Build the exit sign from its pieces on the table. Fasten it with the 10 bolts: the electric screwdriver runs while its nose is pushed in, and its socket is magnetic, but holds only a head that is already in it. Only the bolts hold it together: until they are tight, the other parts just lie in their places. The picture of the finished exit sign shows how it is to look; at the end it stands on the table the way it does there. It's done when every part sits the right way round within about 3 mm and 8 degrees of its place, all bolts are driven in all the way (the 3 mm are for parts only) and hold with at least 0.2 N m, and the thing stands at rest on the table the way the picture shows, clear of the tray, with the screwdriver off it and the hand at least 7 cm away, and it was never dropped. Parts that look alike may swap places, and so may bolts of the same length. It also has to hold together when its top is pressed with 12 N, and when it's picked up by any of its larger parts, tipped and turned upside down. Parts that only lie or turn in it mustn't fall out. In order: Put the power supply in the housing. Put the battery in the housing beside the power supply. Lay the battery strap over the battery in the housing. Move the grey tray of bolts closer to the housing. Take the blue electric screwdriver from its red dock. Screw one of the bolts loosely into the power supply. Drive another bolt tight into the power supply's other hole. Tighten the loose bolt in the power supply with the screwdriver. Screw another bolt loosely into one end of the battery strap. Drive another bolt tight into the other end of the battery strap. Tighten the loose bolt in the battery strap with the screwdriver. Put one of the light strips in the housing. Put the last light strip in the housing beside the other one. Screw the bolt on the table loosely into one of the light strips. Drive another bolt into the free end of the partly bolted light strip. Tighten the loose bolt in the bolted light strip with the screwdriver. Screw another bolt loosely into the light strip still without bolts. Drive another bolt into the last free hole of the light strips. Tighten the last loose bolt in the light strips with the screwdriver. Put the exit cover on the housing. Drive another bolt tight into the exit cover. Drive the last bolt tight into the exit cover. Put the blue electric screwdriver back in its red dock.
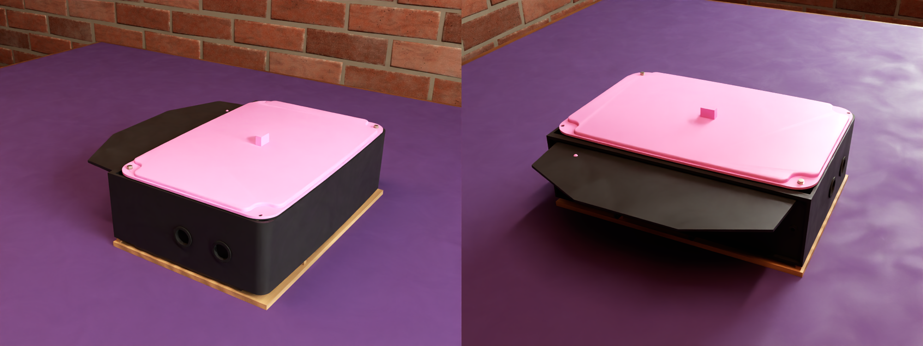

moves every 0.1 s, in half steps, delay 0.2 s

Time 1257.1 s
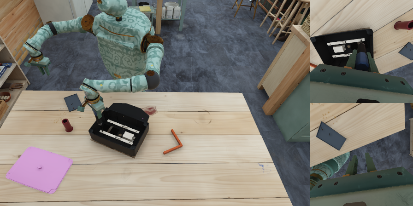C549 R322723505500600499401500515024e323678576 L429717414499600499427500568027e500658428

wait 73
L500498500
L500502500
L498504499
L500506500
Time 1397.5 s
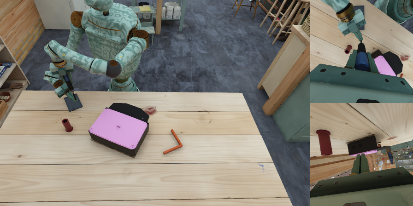C549 R381738459572550452556500583002e343727556 L380696459500600502598500518027e450661449

L502498501500484500500
L502498501500482500500
hold
hold
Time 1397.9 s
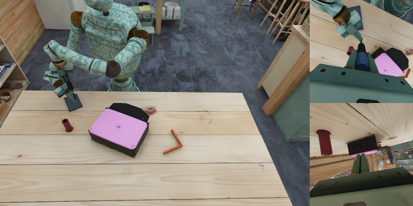C549 R381738459572550452556500583002e343727556 L380696459500600502598500519027e450661449

hold
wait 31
L502500501500496500500
L502498501500482500500
L502498501500468500500
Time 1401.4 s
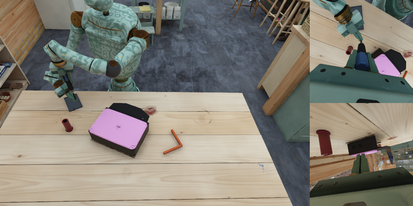C549 R381738459572550452556500583002e343727556 L380696459500600502597500523027e450660449

L502498501500464500500e503494499
L502498501500464500500
L502498501500464500500
L502498501500462500500
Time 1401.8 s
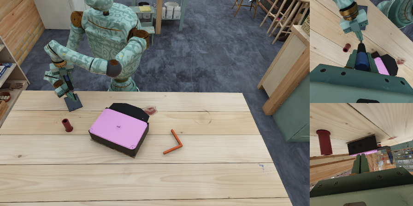C549 R381738459572550452556500583002e343727556 L380696458499600502587499549027e451659449

L501498503500464500500
L501498503500464500500
L502498501500464500500
L502498501500464500500
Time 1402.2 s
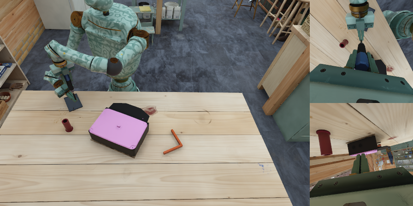C549 R381738459572550452556500583002e343727557 L380696458499600502570499571027e452655449

L502498501500464500500
L502498501500464500500
L504498502500464500500
L502498501500474500500
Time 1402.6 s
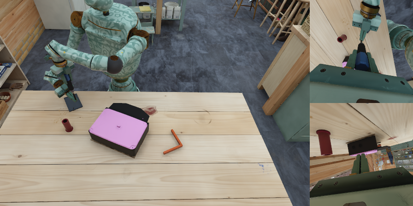C549 R381738459572550452556500583002e343727556 L381696458499600502551499586027e453652448

L502498501500500500500
L499498502500518500500
L499498502500514500500
hold
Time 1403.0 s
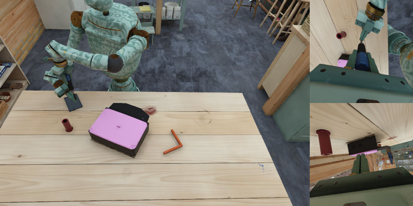C549 R381738459572550452556500583002e343727556 L381696458499600502547499588027e454651448

L502498501500502500500
R502498501
hold
hold
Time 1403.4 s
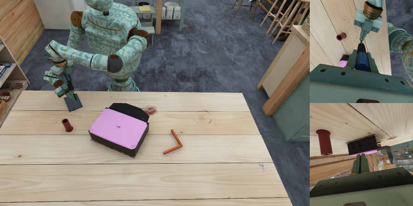C549 R381738459572550452556500583002e343727557 L381696458499600502549499587027e454652448

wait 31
L501494503
L501488503500502500500
L502474501500518500500
L501464498499534502500e495496502
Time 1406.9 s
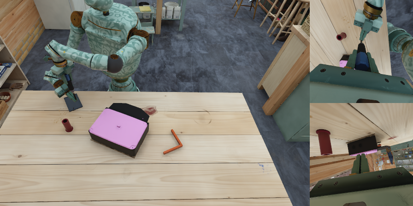C549 R381738459572550452556500583002e343727556 L381695458499600502551498586027e453651449

L500464500499538502500
L502474501500534500500
R500500500 L502482501500520500500
hold
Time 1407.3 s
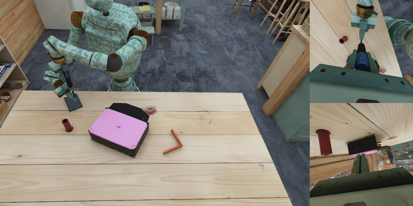C549 R381738459572550452556500583002e343727556 L381688458499600503572499570027e453650449

hold
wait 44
L501500503
L499508502
L500516500
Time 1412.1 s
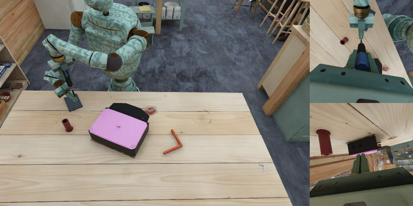C549 R381738459572550452556500583002e343727556 L381688458499600502572499569027e453650449

L500524500
L502526501
L501520503
R501498503 L499510502
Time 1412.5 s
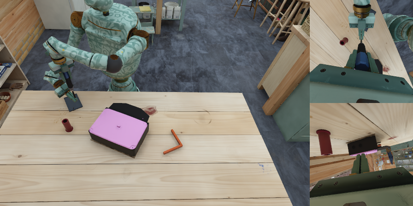C549 R381738459572550452556500583002e343727556 L381694458499600502572499569027e453654449

L499504502
L501502503500504500500
L502500501500518500500
L502498501500530500500
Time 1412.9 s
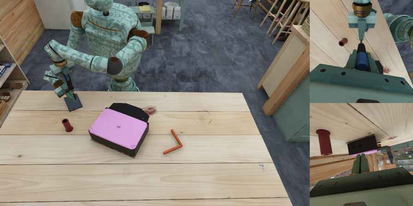C549 R381738459572550452556500583002e343727557 L381696458499600503573499568027e453655448

L499500502500536500500
L499500502498536499500
L501498503500536500500
L502498501500536500500e495518502
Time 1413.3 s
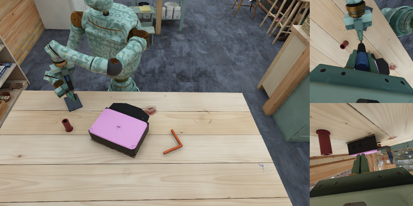C549 R381738459572550452556500583002e343727557 L381696458500600503588499548027e452658449

L500498500500536500500
R500498500 L499498502500530500500
L499498502498504499500
L502500501500482500500
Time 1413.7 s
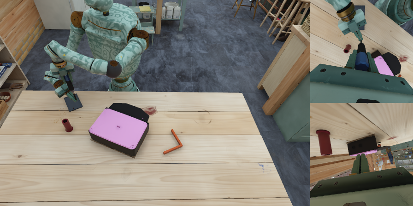C549 R381738459572550452556500583002e343727556 L381696458500600503597499526027e450661449

L502500501500484500500
L502498501
hold
hold
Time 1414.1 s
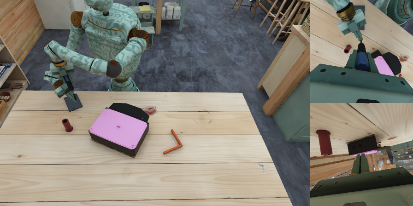C549 R382738459572550452556500583002e343727556 L381696458500600503595499532027e451660449

hold
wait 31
L502498501500488500500
L502498501500474500500
L502498501500466500500
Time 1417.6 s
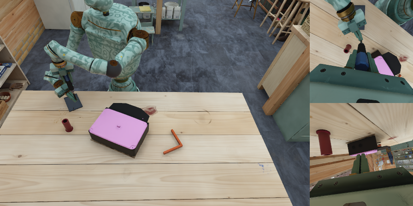C549 R381738459572550452556500583002e343727556 L381696458500600503594499535027e451660449

L500498500500464500500
L500498500500462500500
L502498501500462500500
L504498502498464499500e505494498
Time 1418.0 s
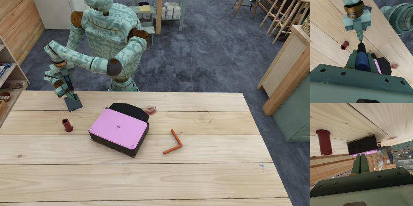C549 R381738459572550452556500583002e343727556 L381696458500600503578499562027e452656449

L504498502498464499500
L502498501500464500500
L502496501500464500500
L501496503498466499500
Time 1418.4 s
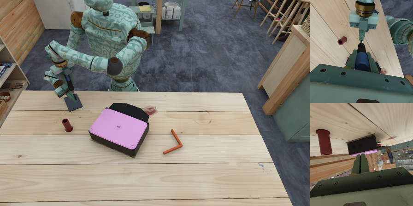C549 R381738459572550452556500583000e343728556 L381696458499600502558499581027e453655448

R499500502502500501490 L501496503497464501500
L502496501500464500500
L502496501500466500500
L502496501500486500500
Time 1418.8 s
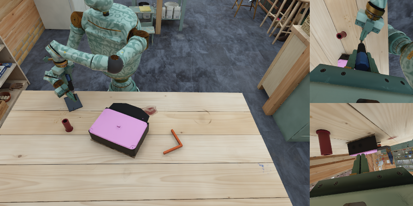C549 R381738459572550452556499583002e343727556 L381696458498600502534499594027e454652448

L500496500500512500500
L499496502500518500500
hold
hold
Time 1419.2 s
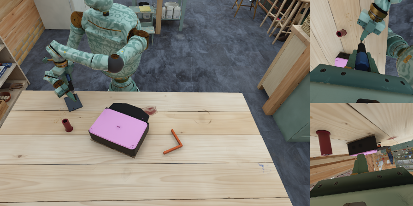C549 R381738459572550452556499583001e343727556 L381696458499600502537499593027e454651448

R502498501
L502498501
hold
R500498500498500499504
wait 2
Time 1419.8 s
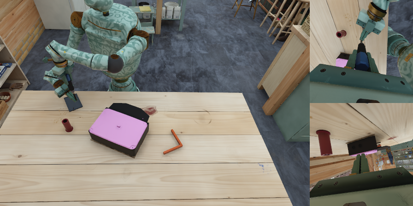C549 R381738459572550452555500583002e343728556 L381696458498600502537499593027e454651448

hold
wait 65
R502500501500500500514
R502500501500500500507
hold
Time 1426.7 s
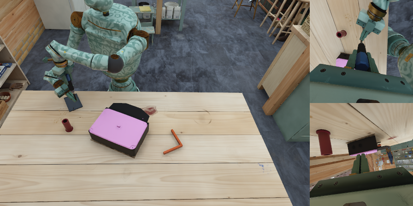C549 R381738459572550452556500583003e343728556 L381696458498600502537499593027e454651448

hold
hold
hold
hold
hold
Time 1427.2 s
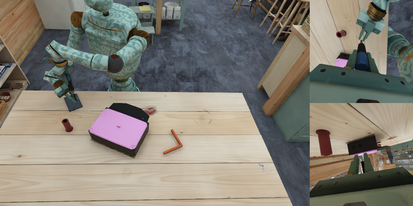C549 R381738459572550452556500583008e343728556 L381696458498600502537499593027e454651448

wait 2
L501494503
L501486503
R496496505e505500503 L507480499500496500500
R488490512 L524480496500484500500
R478486518496498507500 L546484493500468500500
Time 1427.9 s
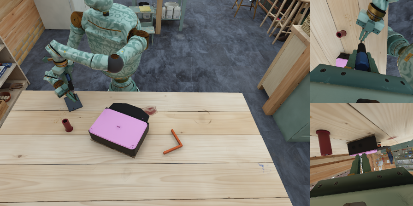C549 R381738459572550452556500583008e343728556 L382694458498600502536499593027e455650448

R467488522487490522500 L569496492498452499500
R469494518474482539500 L584508488499442497500e582488482
R479508510466474550500 L593512488501438498500
R489520504466468555500 L595510489501436498500
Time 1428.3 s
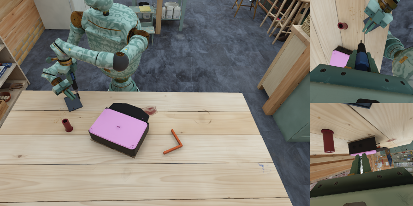C549 R376736463568555452551512585008e339726560 L393693456498600500510500600027e468646445

R490522502469464558500 L593508488501436498500
R491522505471460559500e498498490 L591508487500436500500
R491522505474458557500 L589510486500436500500
R490520502476458557500 L582510487501442498500
